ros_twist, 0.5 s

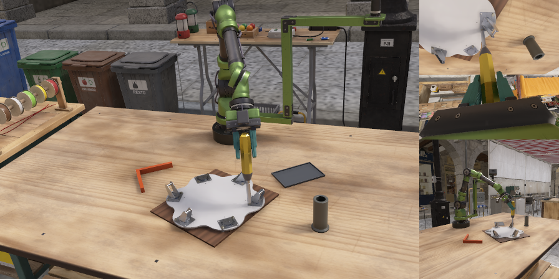R 458 219 196, 56 23 -80, -37 93 1, 34. Camera 1436 589 783, -80 -39 -45, -39 92 -10

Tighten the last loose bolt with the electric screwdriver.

twist: {linear: {x: 0.000, y: 0.000, z: -0.020}, angular: {x: 0.00, y: 0.00, z: 0.00}}
gripper: {position: 0.000}
